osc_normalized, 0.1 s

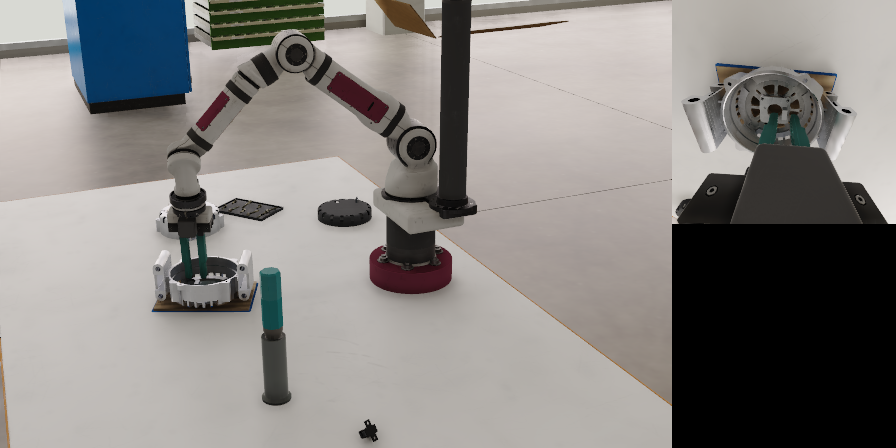R 430 -77 818, -4 -12 -99, 92 -40 1, 18. Camera 748 1583 1561, -32 -87 -36, -93 36 -2

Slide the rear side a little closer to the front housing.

[0.004, 0.006, 0.037, 0.000, 0.000, 0.000, 0.56]
